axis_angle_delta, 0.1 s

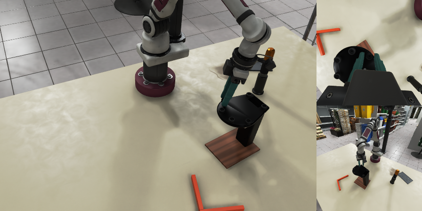R 376 64 210, -9 -15 -99, -86 51 0, 26. Camera 937 -445 871, -65 32 -69, 42 91 2

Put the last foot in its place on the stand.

position: -0.1 0.0 0.4; rotation: -0.26 0.94 0.21 0.1; gripper: 2.6
